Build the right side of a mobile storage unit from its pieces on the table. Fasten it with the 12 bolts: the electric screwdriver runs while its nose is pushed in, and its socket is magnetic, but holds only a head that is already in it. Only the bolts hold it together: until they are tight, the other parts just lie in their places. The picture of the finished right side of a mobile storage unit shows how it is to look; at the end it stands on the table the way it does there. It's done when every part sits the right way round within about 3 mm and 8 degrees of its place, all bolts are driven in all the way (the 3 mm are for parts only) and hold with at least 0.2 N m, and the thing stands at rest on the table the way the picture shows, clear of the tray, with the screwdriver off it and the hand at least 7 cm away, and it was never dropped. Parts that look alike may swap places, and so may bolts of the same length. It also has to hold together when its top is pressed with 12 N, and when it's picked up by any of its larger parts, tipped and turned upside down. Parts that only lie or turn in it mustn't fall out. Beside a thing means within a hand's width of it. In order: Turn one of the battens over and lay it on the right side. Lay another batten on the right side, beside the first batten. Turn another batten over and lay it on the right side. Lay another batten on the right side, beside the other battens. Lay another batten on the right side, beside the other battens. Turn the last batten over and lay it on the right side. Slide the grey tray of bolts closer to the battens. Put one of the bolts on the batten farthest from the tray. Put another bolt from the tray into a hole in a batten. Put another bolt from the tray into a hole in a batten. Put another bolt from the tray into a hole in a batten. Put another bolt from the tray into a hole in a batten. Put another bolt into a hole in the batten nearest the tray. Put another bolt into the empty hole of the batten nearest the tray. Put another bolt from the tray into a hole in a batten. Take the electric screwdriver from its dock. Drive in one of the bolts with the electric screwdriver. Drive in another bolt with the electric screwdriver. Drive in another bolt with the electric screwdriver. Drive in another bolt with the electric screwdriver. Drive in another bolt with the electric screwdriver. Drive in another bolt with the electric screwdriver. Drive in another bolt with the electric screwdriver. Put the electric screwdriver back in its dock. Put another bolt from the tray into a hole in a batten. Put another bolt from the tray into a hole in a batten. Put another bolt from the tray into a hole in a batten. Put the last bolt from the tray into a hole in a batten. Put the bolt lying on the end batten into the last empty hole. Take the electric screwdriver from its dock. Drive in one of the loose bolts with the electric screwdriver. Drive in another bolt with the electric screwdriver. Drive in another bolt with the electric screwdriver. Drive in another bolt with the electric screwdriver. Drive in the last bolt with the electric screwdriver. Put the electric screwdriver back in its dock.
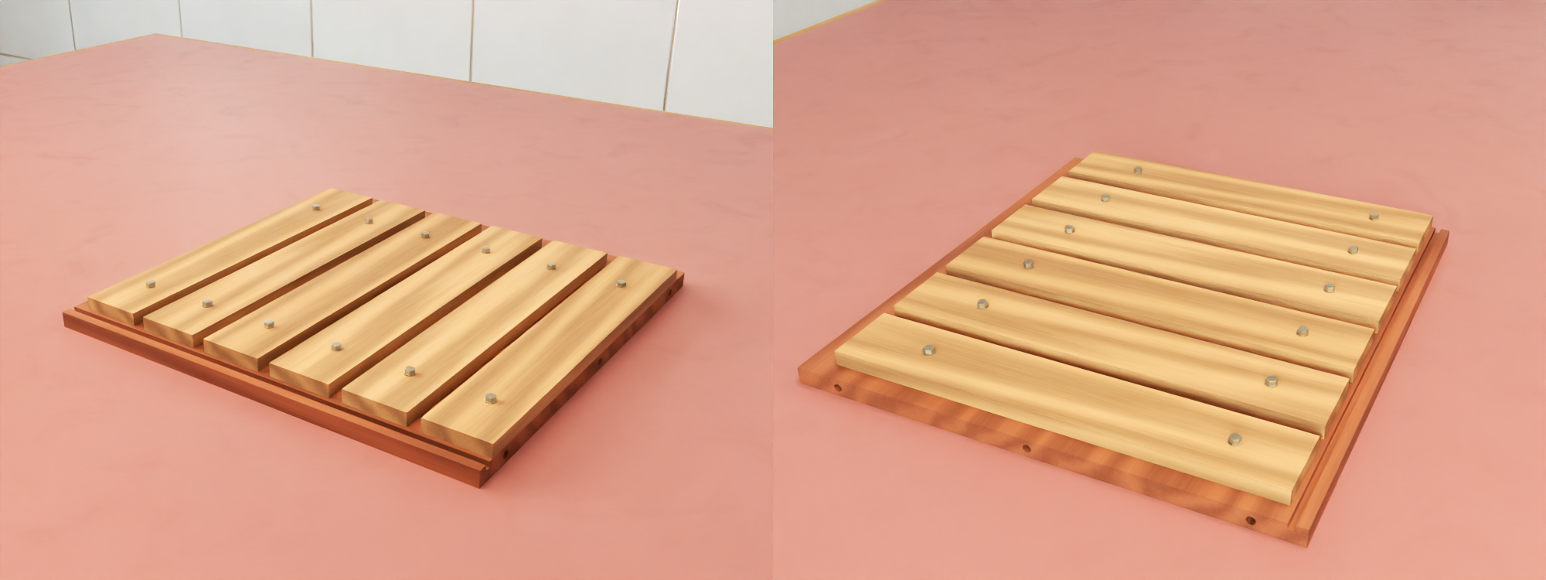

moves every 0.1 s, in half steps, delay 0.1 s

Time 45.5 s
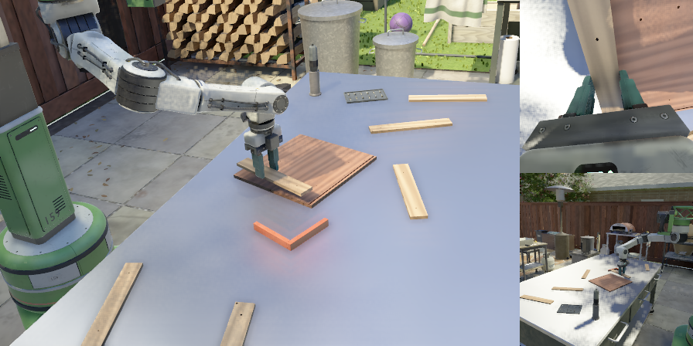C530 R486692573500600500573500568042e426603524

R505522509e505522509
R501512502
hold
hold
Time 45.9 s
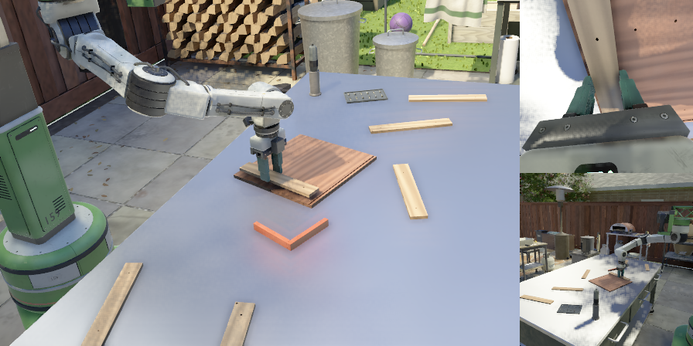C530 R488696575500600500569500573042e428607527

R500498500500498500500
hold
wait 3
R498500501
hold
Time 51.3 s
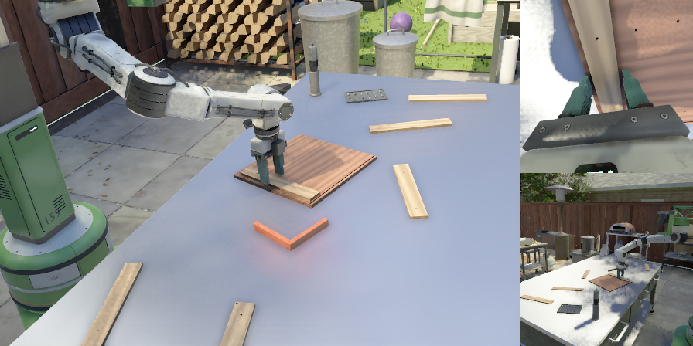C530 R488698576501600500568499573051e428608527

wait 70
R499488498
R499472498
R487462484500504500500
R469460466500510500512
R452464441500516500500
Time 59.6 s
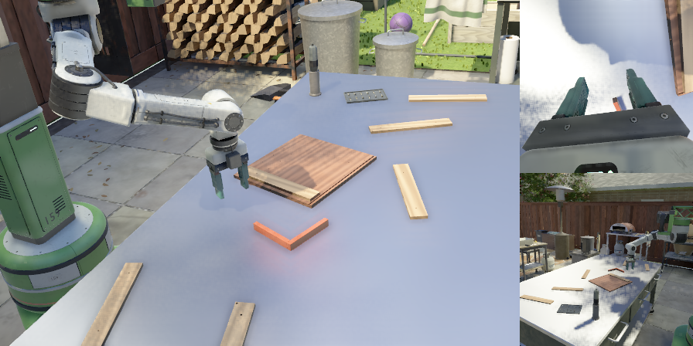C530 R461687542501600499587499550063e392597507

R432498415501522502500
R432500415501522502500
R432500415498520501500
R432500414498522501500
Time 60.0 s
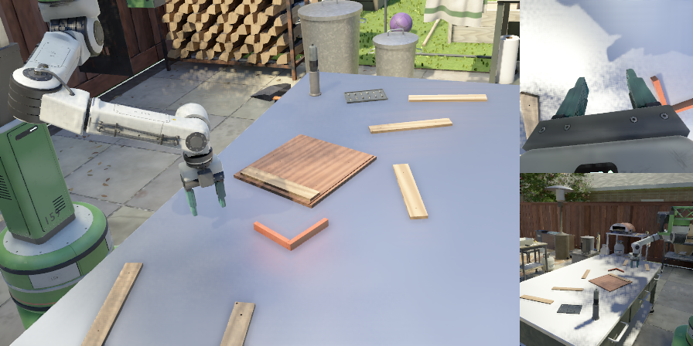C530 R446687524501600500593500536063e373595505

R430502415500522500500
R430502415500522500500e424502509
R430500415500522500500
R431500416500522500500
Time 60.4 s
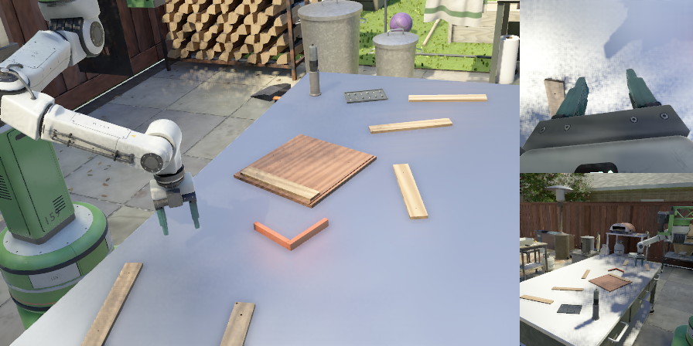C530 R432687506500600499598500520063e357594506

R431500416498522501500
R432498414498522501500
R432498414500522500500
R433498417500520500500
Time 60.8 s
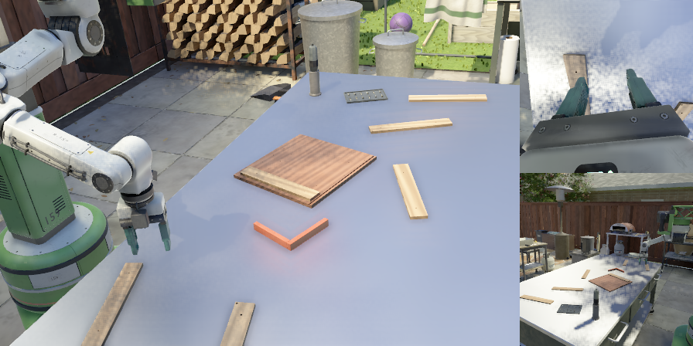C530 R417687488500600499600500504063e345593508

R439498423500518500500
R447498435498516501500
R455500447498514501500
R469500462500510500500
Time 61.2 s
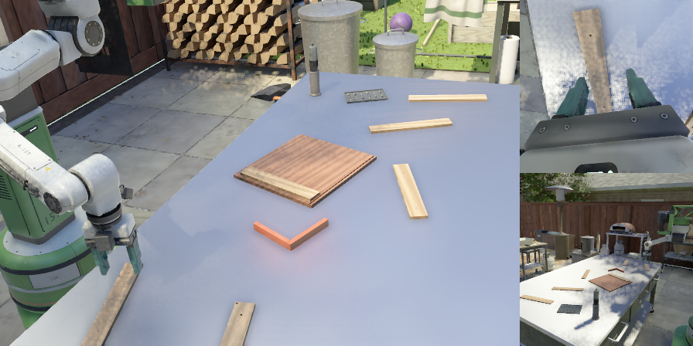C530 R404687472500600499600500491063e339595510

R480500474500506500500
R488500486
R495500494498502501500
hold
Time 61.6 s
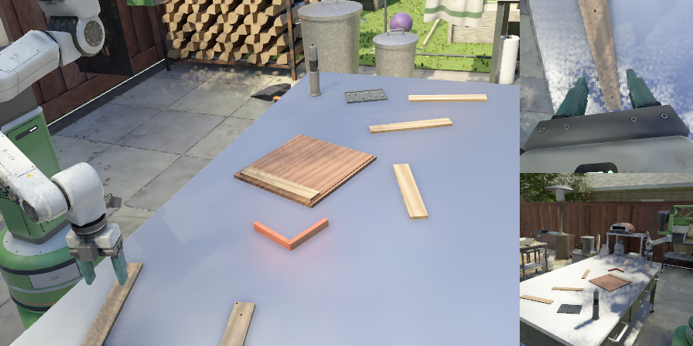C530 R399687466500600499599500486063e338596511

hold
hold
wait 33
R499502503
R502510508
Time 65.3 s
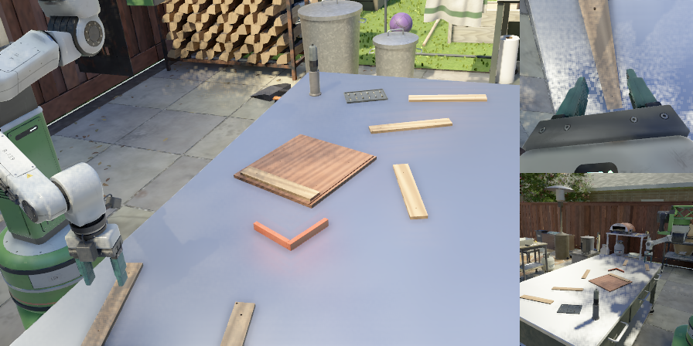C530 R399687466499600499599500485063e338596511

R504524516
R506540524
R503550528502500499500
R503550523
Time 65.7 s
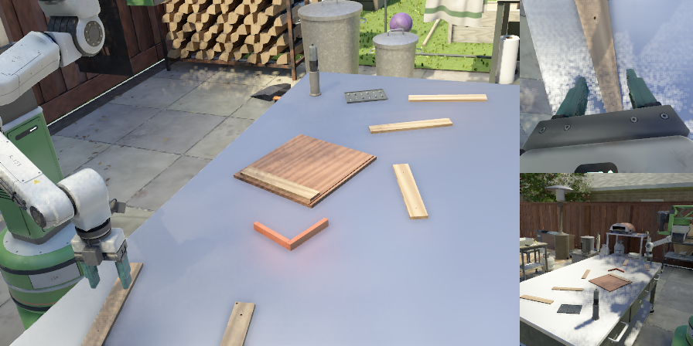C530 R400693469499600499599500485063e338598511

R501544515
R501532506
R499522503
hold
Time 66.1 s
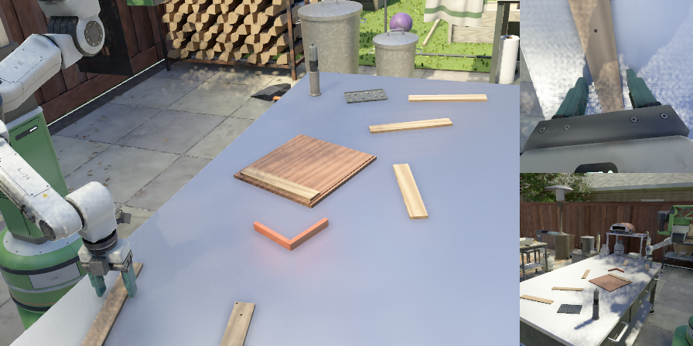C530 R400702472500600500599500485063e339603512

R500502500
R500500500500500500475
hold
hold
R500498500
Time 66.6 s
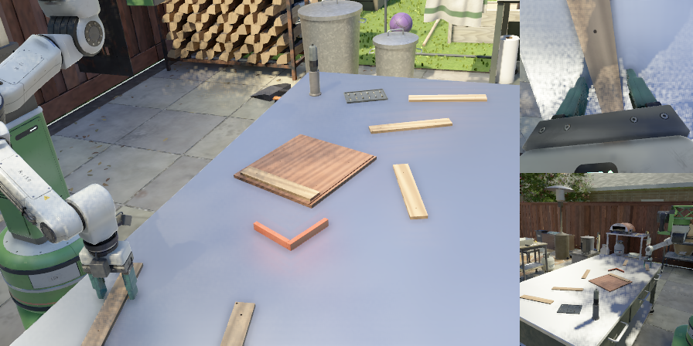C530 R400702472500600500599500485059e339604512

hold
hold
hold
R500498500500500500494
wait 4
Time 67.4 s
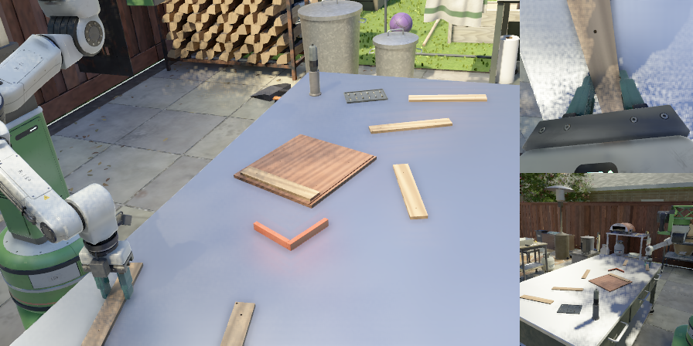C530 R400702472500600500599500485042e339604512

hold
hold
R500500500
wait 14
R500496500
R500482500
R502466504500502500500
R518452518499510498500
R537448537499522498500
